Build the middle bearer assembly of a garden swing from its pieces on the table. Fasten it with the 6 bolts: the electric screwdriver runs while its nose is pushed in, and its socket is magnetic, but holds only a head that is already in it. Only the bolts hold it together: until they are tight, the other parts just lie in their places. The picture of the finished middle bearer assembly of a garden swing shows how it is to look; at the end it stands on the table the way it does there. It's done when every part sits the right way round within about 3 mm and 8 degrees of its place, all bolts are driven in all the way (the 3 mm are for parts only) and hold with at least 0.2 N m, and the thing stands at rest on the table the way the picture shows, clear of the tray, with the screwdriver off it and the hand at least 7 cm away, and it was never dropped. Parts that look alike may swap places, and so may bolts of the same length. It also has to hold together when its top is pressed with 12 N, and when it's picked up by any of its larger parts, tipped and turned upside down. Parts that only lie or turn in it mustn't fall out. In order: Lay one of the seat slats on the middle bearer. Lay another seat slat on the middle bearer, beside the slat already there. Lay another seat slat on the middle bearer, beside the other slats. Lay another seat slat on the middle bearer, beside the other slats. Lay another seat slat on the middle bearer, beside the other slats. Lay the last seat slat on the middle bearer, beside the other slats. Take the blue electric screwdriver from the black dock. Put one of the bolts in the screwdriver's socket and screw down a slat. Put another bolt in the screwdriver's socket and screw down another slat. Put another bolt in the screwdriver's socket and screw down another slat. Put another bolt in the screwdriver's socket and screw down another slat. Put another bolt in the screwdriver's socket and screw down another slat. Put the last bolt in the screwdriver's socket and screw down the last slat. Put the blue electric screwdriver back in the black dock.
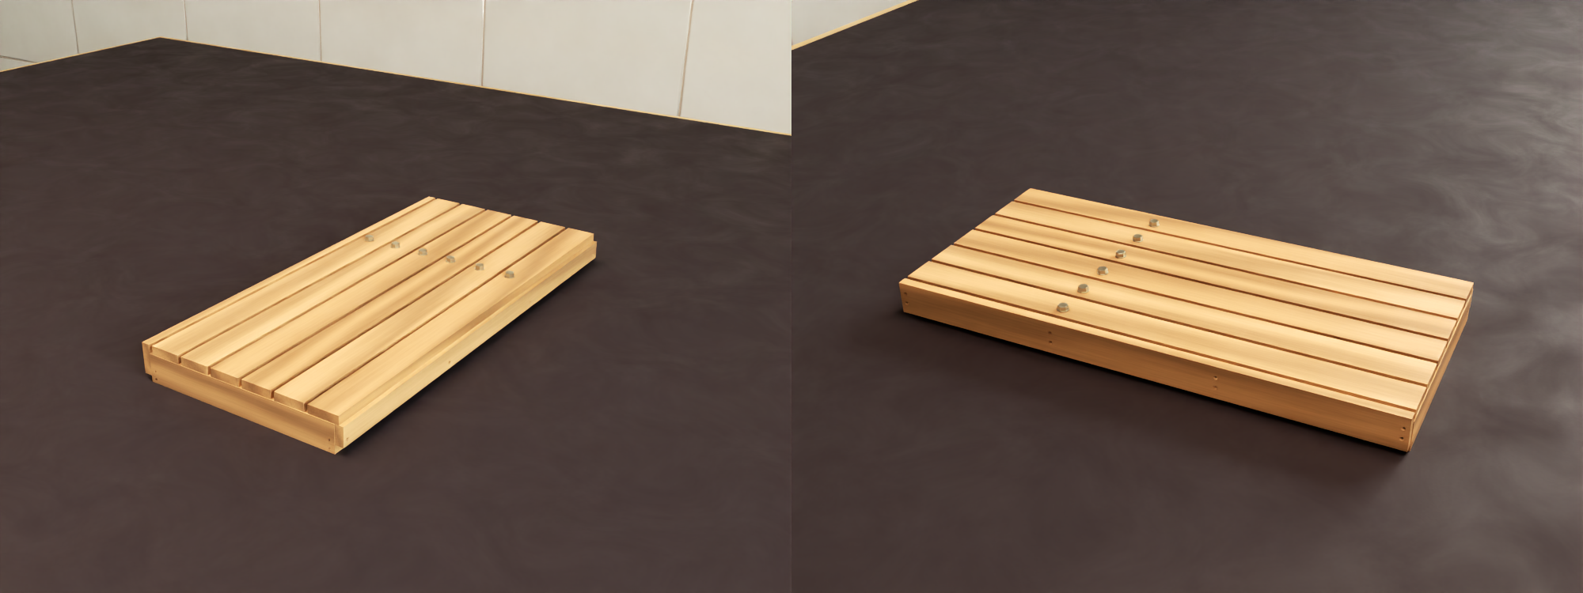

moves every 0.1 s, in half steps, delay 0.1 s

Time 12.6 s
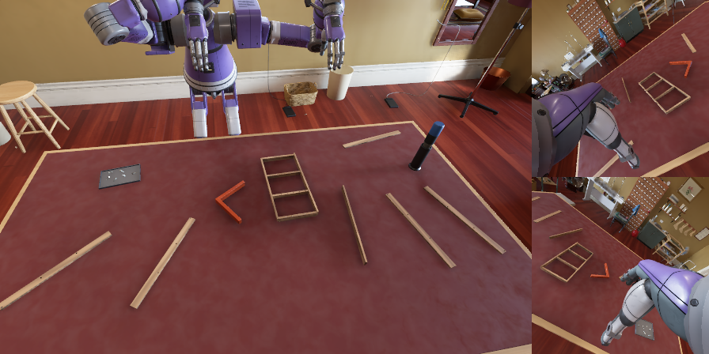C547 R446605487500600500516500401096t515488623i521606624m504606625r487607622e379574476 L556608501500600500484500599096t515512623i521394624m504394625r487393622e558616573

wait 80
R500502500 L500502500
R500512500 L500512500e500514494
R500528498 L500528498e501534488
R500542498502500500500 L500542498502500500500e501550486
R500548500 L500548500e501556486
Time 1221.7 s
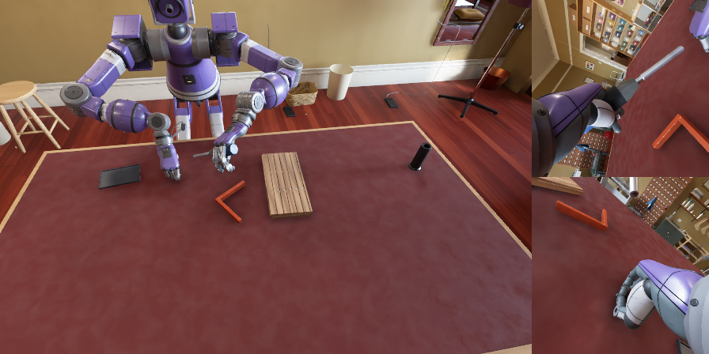C547 R414700435500600500530500405000t518540605i519554605m506544566r490542559e332635468 L472654405514582444576527559000t519432614i522426625m504458621r487439621e523625508

Rm500501498
R498504502r500501498
Rt500504498i501496499
R498504502m500500499
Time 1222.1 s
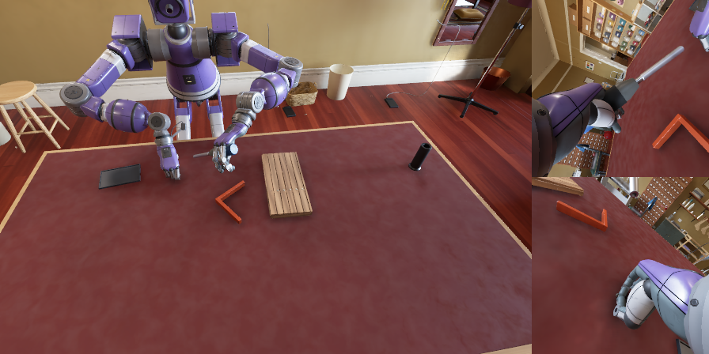C547 R413700436500600500530500405000t518540605i519554606m506545564r490543557e332635468 L472654405514582444576527559000t519432614i522426625m504458621r487439621e523625508

R498502502 Li499511498
R498498502t500502499i500498500
R500492502m500500501r500499501
R500486500m500499502r500499502
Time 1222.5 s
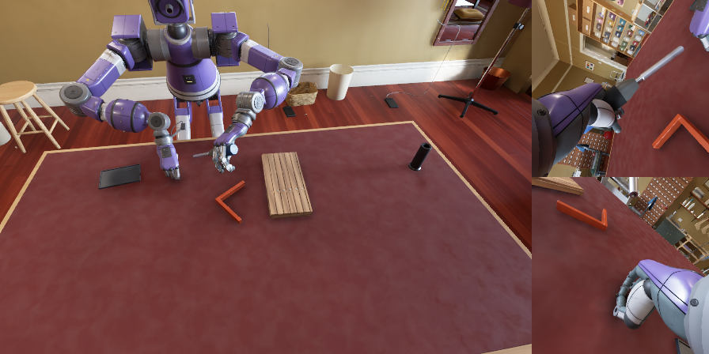C547 R413699436500600500530500405000t518540605i519554606m506545564r490543557e332635468 L472654405514582444576527559000t518432614i521426625m504458621r487439621e523625508

R500480500t500503499i500497499m500499503
R500478500m500500501
R500476500t500504498i501496498e498482496
R500484500t500505497i501495497m500501499r500500499
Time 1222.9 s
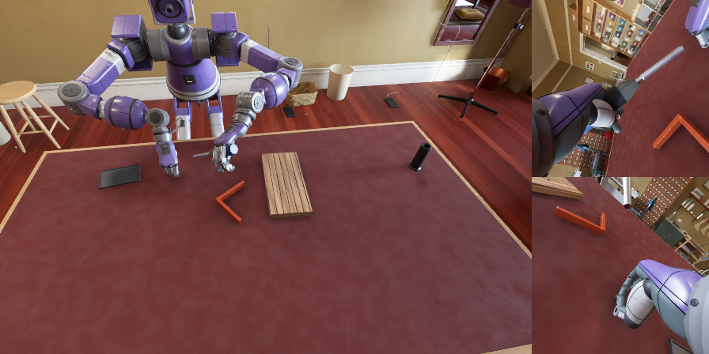C547 R413695436499600500530500405000t518541605i519554607m506544566r490542559e332633468 L472654405514582444576527559000t518432614i521426625m504458621r487439621e523625508

Rm500501498r500501498
hold
Rm500500498r500501498
hold
R500498502
R502490502498504496500
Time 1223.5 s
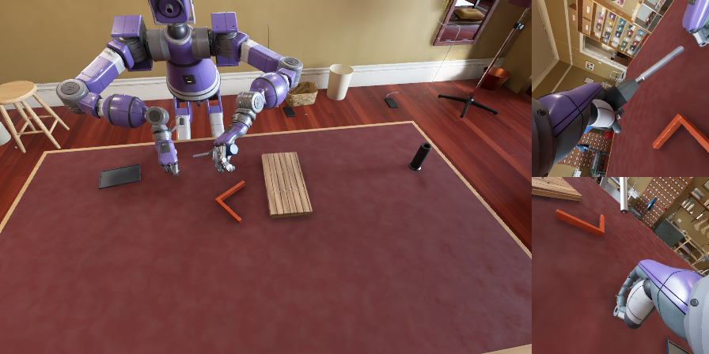C547 R413694436499600500530500405000t518541605i519554607m506545563r490543556e332631468 L472654405514582444576527559000t518432614i521426625m504458621r487439621e523625508

R504480500495510492500
R506480498493518486500
R508484497490524479500t500505498
R508486495490528477500
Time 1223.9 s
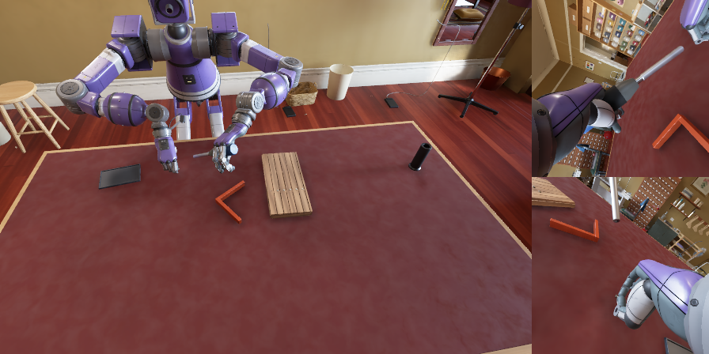C547 R414690435505600497523496403000t518541605i519554607m506545563r490543556e331632468 L472654405514582444576527559000t518432614i521426625m504458621r487439621e523625508

R508486495490528477500
R510486497490526475500i501494497
R510486499492526475500e502516506
R508486497494526474500
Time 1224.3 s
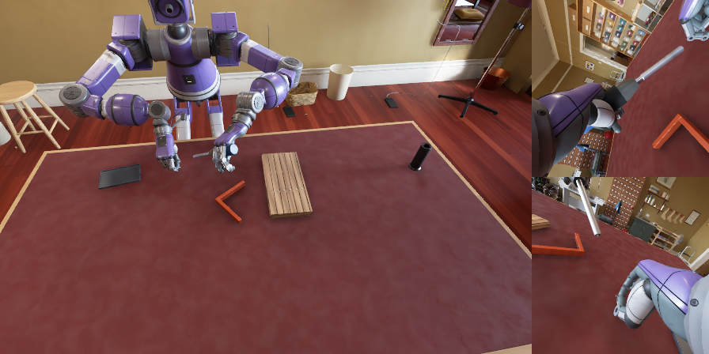C547 R417687434522597487500486401000t518541606i519554607m506545563r490543556e331637470 L472654405514582444576527559000t518432614i521426625m504458621r487439621e523625508

R510486495494526472500
R512488495496526472500
R512488495498526472500
R512488495498524472500
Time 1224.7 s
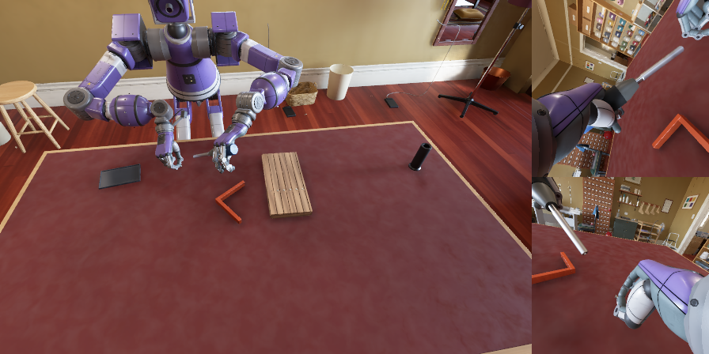C547 R420683433538590477477485404000t518541606i519553608m506545563r490543556e332641471 L472654405514582444576527559000t518432614i521426625m504458621r487439621e523624508

R512486495498524470500e508518503
R512488495500522470500
R512488495502520472500
R514488493501514480500
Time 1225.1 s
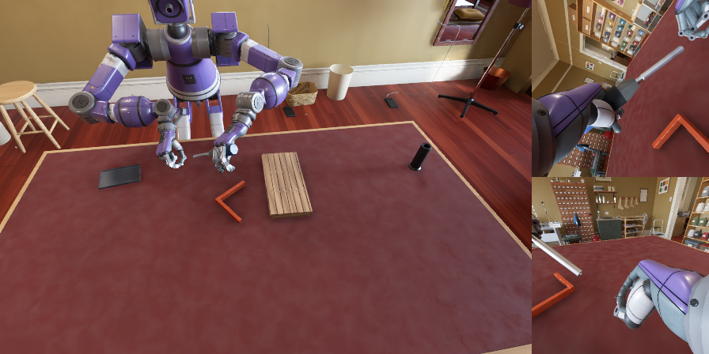C547 R423680431552579468458492410000t518541606i519553608m506545563r490543556e333646472 L472654405514582444576527559000t518432614i521426625m504458621r487439621e523625508

R515488491499508490500i501494496
R510492493
hold
hold
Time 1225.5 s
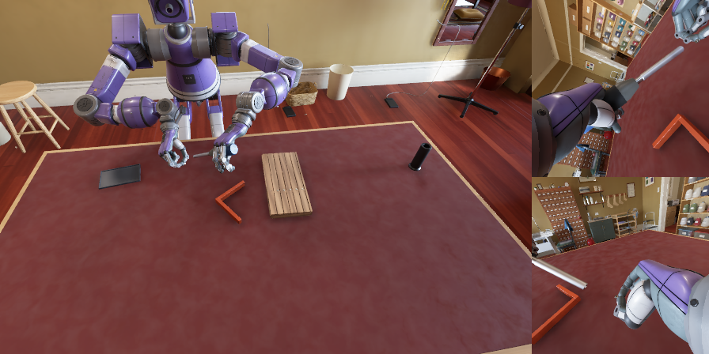C547 R426678430558574465450497413000t518541606i519553607m506545563r490543556e336648472 L472654405514582444576527559000t518432614i521426625m504458621r487439621e523625508

hold
hold
L498502500
L490510497
L481518491502502502500
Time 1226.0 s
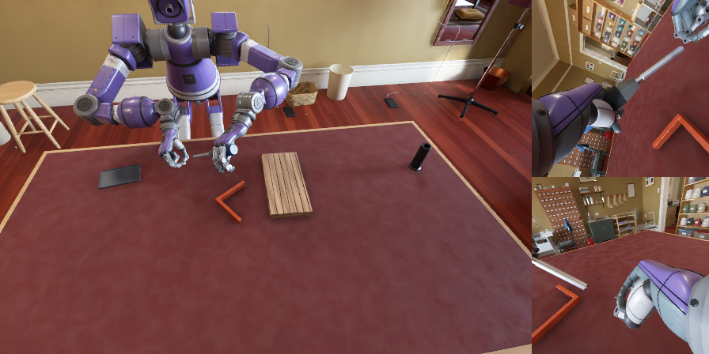C547 R426678430557574464450497413000t518541606i519553607m506545563r490543556e336648472 L471655404514582444576527559000t518432614i521426625m504458621r487439621e523625508

L473528488504504502500
L471530490
L474520500
L482510505
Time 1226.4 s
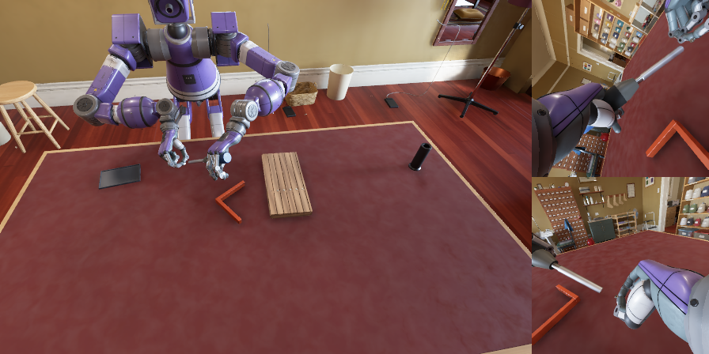C547 R426678429557574464450497413000t518541606i519553607m506545563r490543556e336648472 L466661402513583445577527558000t518432614i521426625m504458621r487439621e519627504

L490504505500502502500
hold
hold
hold
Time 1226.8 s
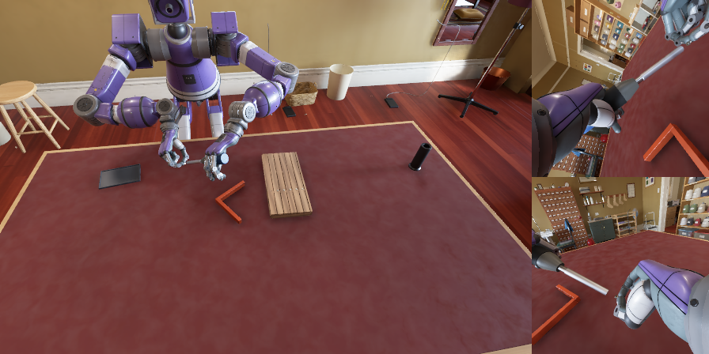C547 R426678430557574465450497413000t518541606i519553607m506545563r490543556e336648472 L464662403512583445577527557000t518432614i521426625m504458621r487439621e519629504

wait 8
R502498500
R508494497t500504498
R514490495i501494495
R514490495
R510490497
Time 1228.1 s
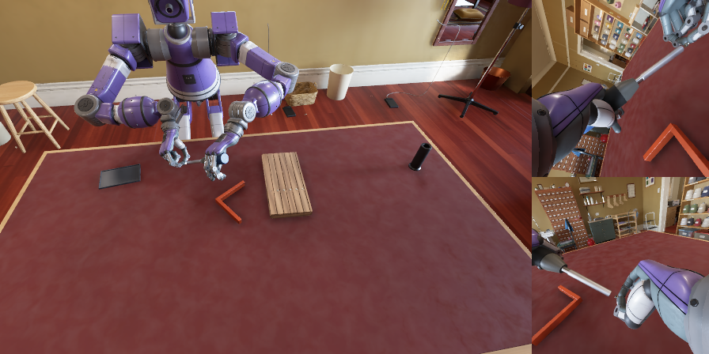C547 R427676429557574464450497413000t518541606i519553607m506545563r490543556e338648471 L464662403512583445577527557000t518432614i521426625m504458621r487439621e519629504

R506490496
R504494496
R502498498
hold
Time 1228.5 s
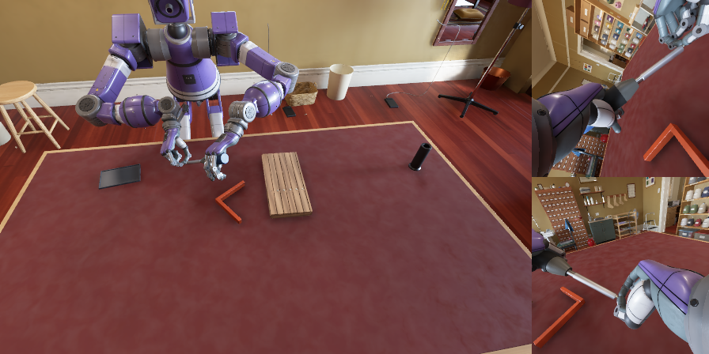C547 R429675428557574465450497413000t517541606i519553607m506545563r490543556e339647471 L464662403512583445577527557000t518432614i521426625m504458621r487439621e519629504

hold
hold
hold
hold
hold
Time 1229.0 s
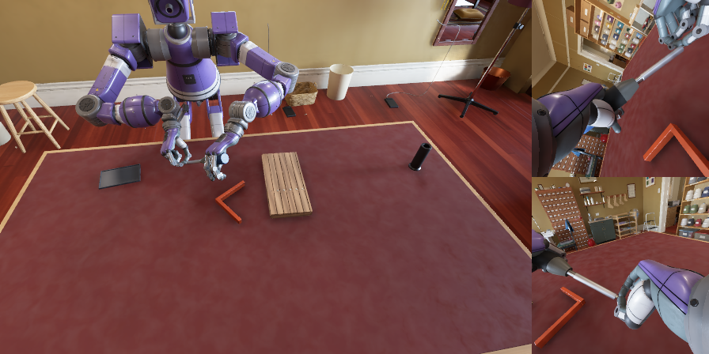C547 R429675428557574464450497413000t517541606i519553607m506545563r490543556e339647471 L464662403512583445577527557000t518432614i521426625m504458621r487439621e519629504

R500502502
R500502504
hold
R502500500
R502500500
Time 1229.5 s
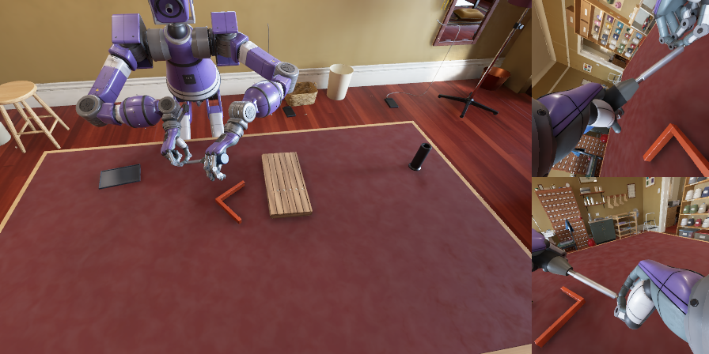C547 R429675428557574464450497413000t517541606i519553607m506545563r490543556e339648471 L464662403512583445577527557000t518432614i521426625m504458621r487439621e519629504

R502498500t501504498
hold
hold
hold
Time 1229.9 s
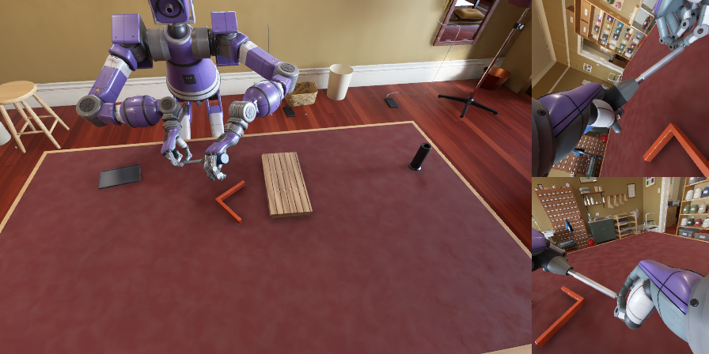C547 R429675428557574464450497413000t517540606i519553607m506545563r490543556e340648471 L464662403512583445577527557000t518432614i521426625m504458621r487439621e519629504

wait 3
R500500500502500498500
R500500500506496496500t501504499e490492499
R500500498512490493500
R500500496517486491500
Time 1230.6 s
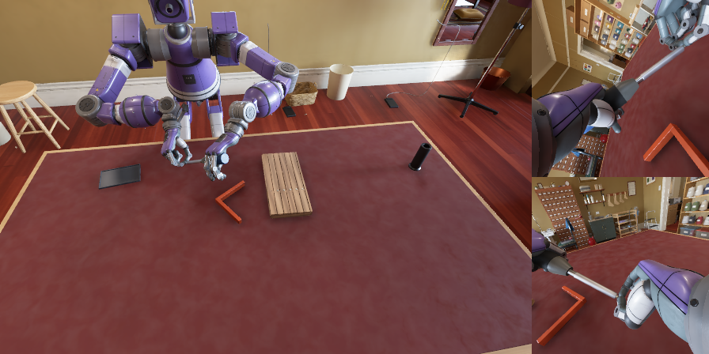C547 R429675428559573467451499413000t517540606i519553607m506545563r490543556e339647471 L464662403511583445577527557000t518432614i521426625m504458621r487439621e519629504

R500500496521484488500
R498500498523484486500
R498500498523484486500
R498502498523484486500
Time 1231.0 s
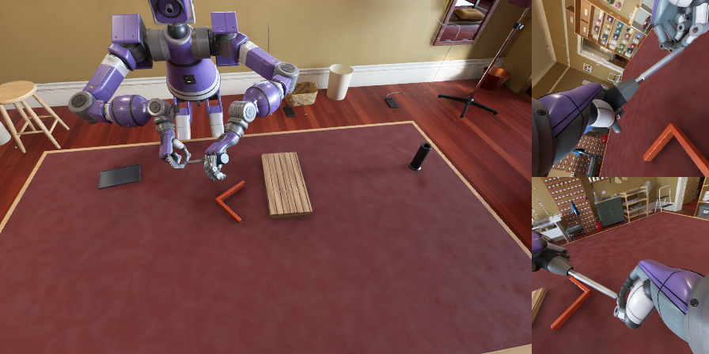C547 R430675428568571485462517409000t518540606i519553607m506545563r490543556e333645472 L464662403512583445577527557000t518432614i521426625m504458621r487439621e519629504

R498500496521484486500
R500500496519486487500e482484503
R500500498515490489500
R498500500508494495500
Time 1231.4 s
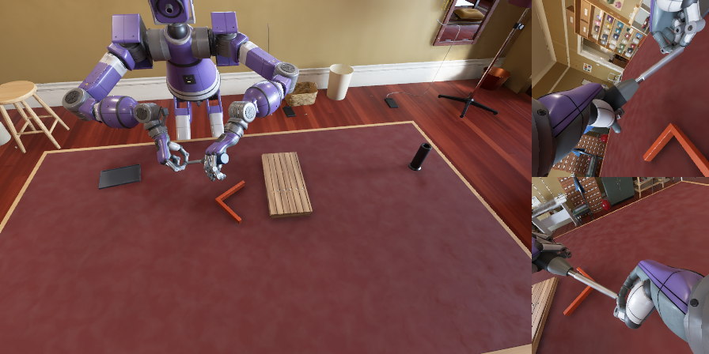C547 R430675428576565504475535409000t518540606i519553607m506545563r490543556e328642473 L464662403512583445577527557000t518432614i521426625m504458621r487439621e519629504

Rt501506496i501497499
R500500500t501506497
hold
Ri500496499
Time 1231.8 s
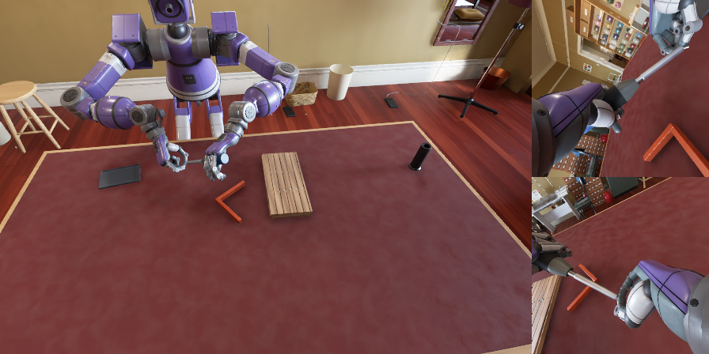C547 R430675429577563508479538410000t518542605i520552606m506545563r490543556e327641473 L464662403512583445577527557000t518432614i521426625m504458621r487439621e519629504

hold
hold
Rt500503498i500498499m500500502r500499502
Rt500498499i500502500m500499505r500498506
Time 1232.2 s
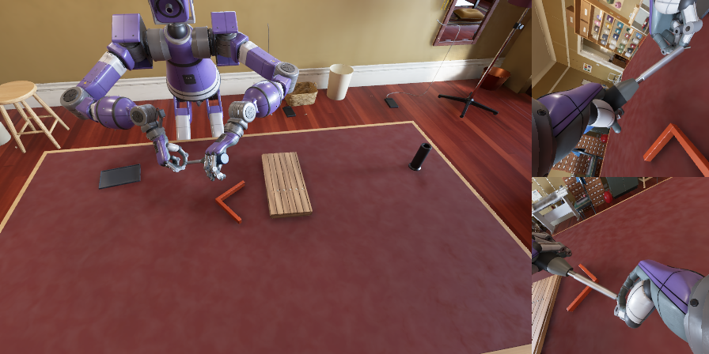C547 R430675429577563508479538410000t518542606i519552607m506545563r490543556e327641473 L464662403512583445577527557000t518432614i521426625m504458621r487439621e519629504

Rt500494500i499506501m500499509
Rt500494501i499506501m500499505r500498507
Rr500499505 Li499511498
Rm500500502
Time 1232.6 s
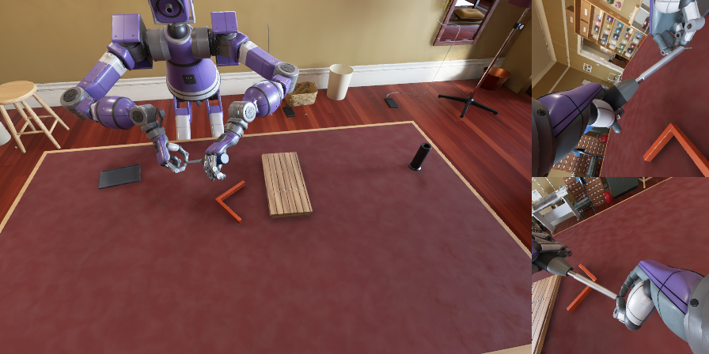C547 R430675429577563508479538410000t518537606i518557608m506543570r490541562e327641473 L464662403512583445577527557000t518432614i521426625m504458621r487439621e519629504

R496504502
R492508507m500500502r500500501 Lm501504499
R489510509m500500502
R489510509m500500502
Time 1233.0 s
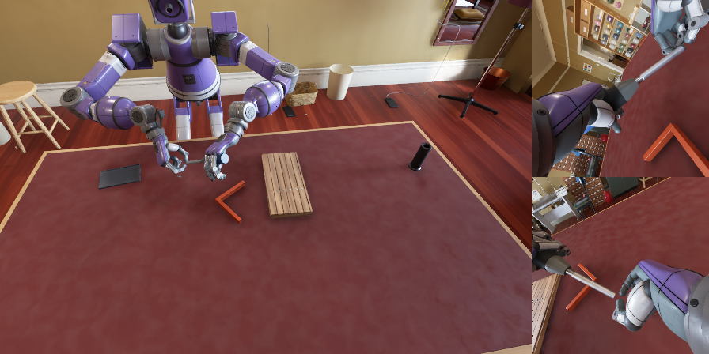C547 R429676429577563508479538410001t517535607i518559608m507543572r490540566e327642474 L464662403512583445577527557000t518432614i521426625m504458621r487439621e519629504

R492508507 Lm501505497
R496502502 Lt502481487
Lm501506496
Lt502481486m500507496
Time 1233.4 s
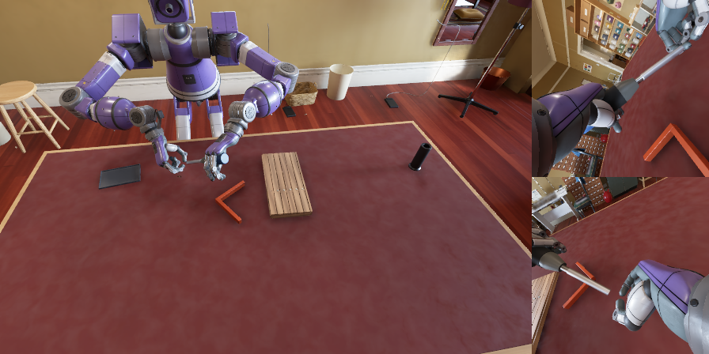C547 R427677430577563508479538410001t517535607i518559608m507543574r490540566e325642475 L464662403512583445577527557000t518432615i521426625m505457622r487439621e519629504

hold
Lm500504498
hold
Lm500505498
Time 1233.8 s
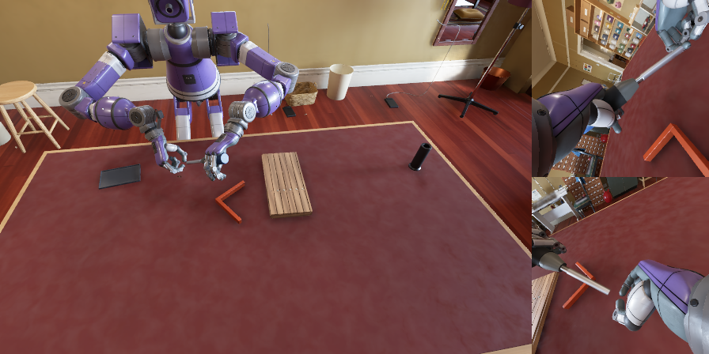C547 R427677430577563508479538410001t517535607i518559608m507543574r490540566e325642475 L464662403512583445577527557000t518432615i521426625m505458621r487439621e519629504

Lm499507496
hold
Lm500506497
Lm500504498
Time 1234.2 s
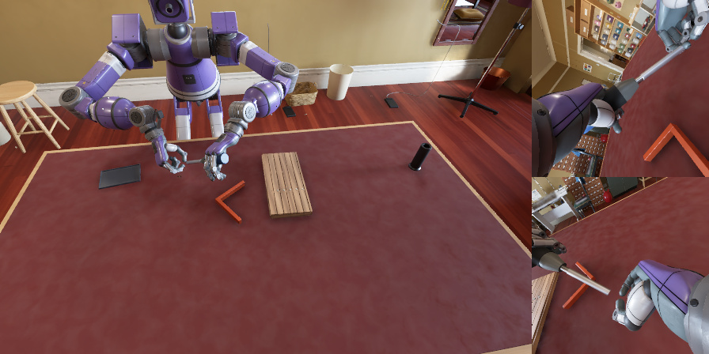C547 R427677430577563508479538410001t517535607i518559608m507543574r490540566e325642475 L464662403512583445577527557000t518432614i521426625m505458621r487439621e519629504

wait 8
Lm500504498
hold
hold
Lm500505497
hold
Li500511498m500505498
Lt502481486m500503499
hold
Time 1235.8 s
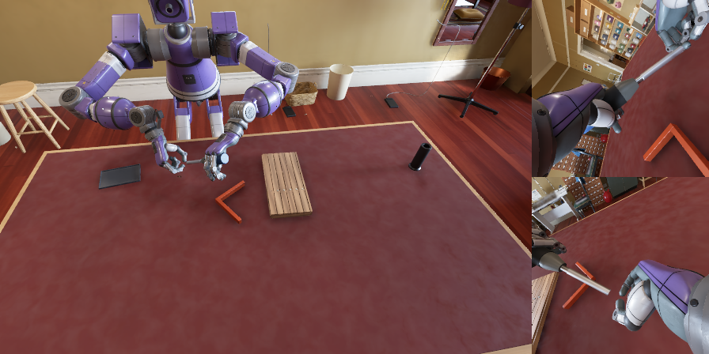C547 R427677430577563508479538410001t517535607i518559608m507543574r490540566e325642475 L464662403512583445577527557000t518432614i521426625m505458621r487439621e519629504

Lm500504498
hold
Lm500506497
Lm499508496
Lm500507496
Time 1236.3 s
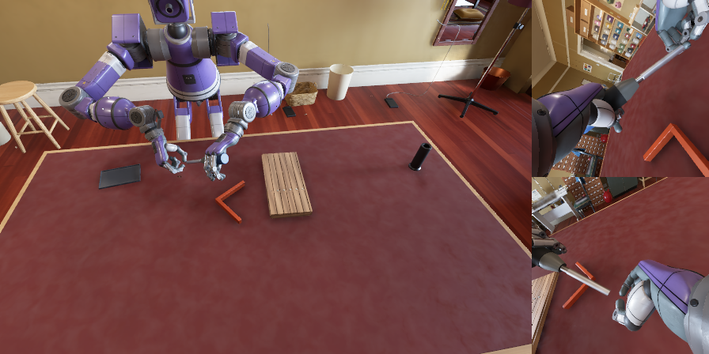C547 R427677430577563508479538410001t517535607i518559608m507543574r490540566e325642475 L464662403512583445577527557000t519432614i521426625m505458621r487439621e519629504

Lm500505497
Lm500503498
Lm500502499
Lm500505498
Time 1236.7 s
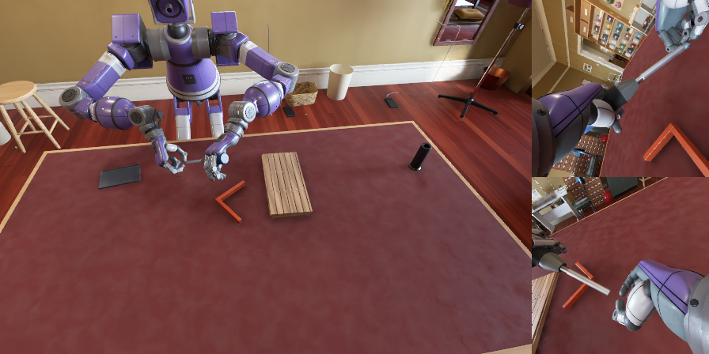C547 R427677430577563508479538410001t517535607i518559608m507543574r490540566e325642475 L464662403512583445577527557000t519432614i521426625m505458621r487439621e519629504

hold
Lm501503499
Lm500504498
Lm500506497
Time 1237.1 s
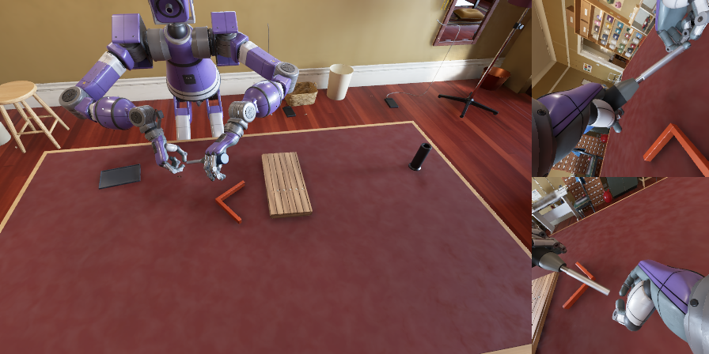C547 R427677430577563508479538410001t517535607i518559608m507543574r490540566e325642475 L464662403512583445577527557000t519432614i521426625m506457622r487439621e519629504

Lm499509495
hold
Lm500506497
Lm500504498
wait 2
Lm500505497
